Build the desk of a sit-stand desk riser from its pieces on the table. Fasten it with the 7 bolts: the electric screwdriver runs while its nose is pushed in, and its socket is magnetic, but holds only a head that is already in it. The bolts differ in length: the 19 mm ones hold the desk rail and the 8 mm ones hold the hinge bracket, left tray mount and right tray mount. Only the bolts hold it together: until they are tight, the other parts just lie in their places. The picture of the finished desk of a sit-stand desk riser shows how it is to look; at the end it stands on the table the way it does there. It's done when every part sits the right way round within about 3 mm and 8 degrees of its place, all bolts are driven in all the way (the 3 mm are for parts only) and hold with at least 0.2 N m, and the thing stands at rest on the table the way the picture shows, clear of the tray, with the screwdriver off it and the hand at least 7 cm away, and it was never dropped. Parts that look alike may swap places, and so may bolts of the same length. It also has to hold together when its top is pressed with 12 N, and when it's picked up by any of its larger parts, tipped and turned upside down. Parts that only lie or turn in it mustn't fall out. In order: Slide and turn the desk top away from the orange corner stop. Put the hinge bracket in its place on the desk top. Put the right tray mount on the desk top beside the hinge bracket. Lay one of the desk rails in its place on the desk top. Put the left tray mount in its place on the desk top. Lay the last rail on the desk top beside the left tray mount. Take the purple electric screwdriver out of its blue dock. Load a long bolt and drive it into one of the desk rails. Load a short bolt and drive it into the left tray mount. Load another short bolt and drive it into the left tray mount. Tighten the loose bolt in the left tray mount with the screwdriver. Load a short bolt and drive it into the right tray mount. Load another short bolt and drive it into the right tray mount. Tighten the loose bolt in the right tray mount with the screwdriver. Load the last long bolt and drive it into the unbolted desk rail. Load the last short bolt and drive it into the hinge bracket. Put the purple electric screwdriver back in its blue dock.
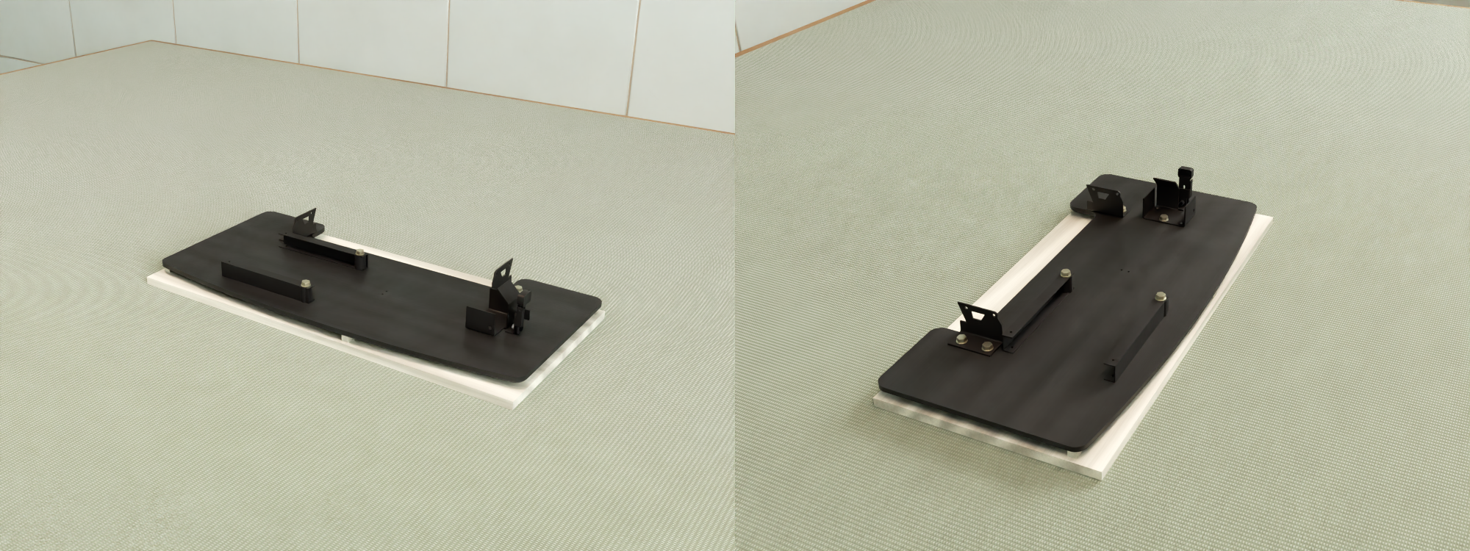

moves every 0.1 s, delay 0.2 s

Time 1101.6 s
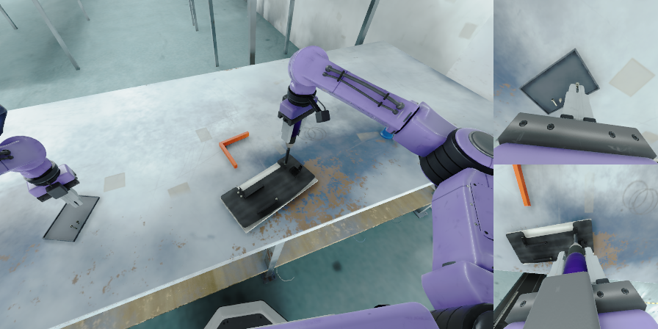C552 R536612374499600502578500562037e595570314 L371649336503600497576500565002e377555264

hold
hold
hold
hold
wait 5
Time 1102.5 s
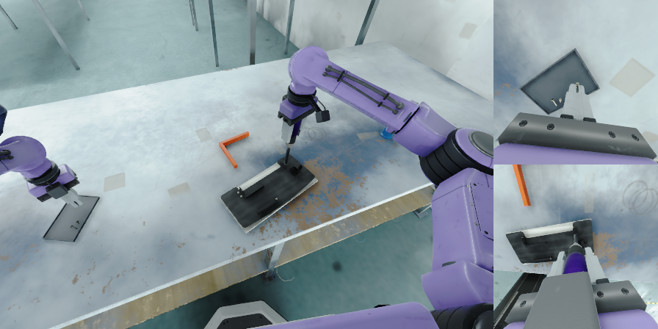C552 R536612374499600502578500562037e595570314 L371649336503600497576500565002e377555264

hold
hold
hold
hold
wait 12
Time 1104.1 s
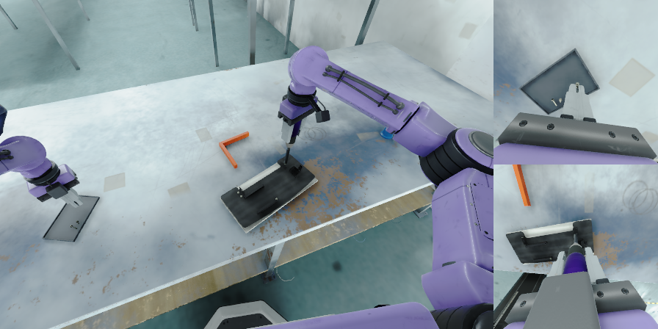C552 R536612374499600502578500562037e595570314 L371649336503600497576500565002e377555264

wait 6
R501501499
R502503499
R503505498
R503506498
R503506498
R502506499
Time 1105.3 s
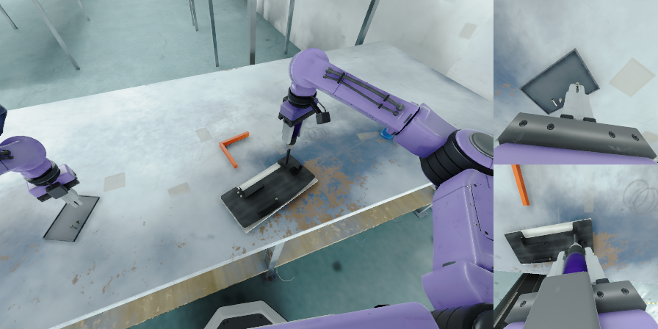C552 R536614373499600502578500562037e595570314 L371649336503600497576500565002e377555264

R501506499
R500507500
R500506499
hold
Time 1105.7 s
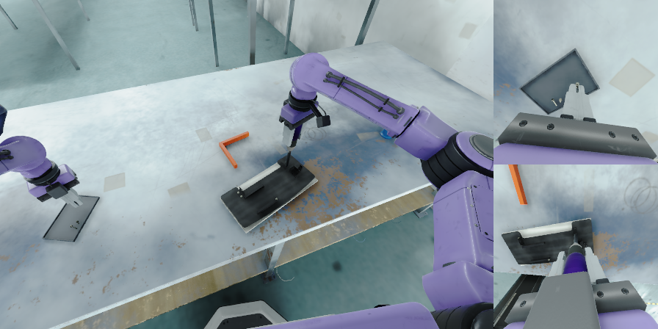C552 R537616373499600502578500562037e596571313 L371649336503600497576500565002e377555264

R500499500
R500499500
hold
hold
